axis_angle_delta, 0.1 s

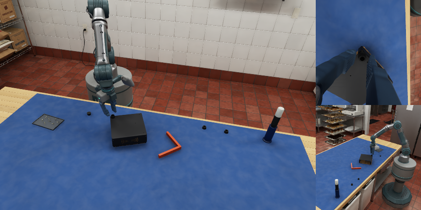R 456 224 111, -11 6 -99, -85 52 13, 30. Base. Camera 1375 664 884, -79 -16 -59, -23 97 3

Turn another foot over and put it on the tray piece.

position: -0.7 -2.2 1.1; rotation: -0.13 -0.09 -0.99 9.8
base: 0.0 0.0 0.0
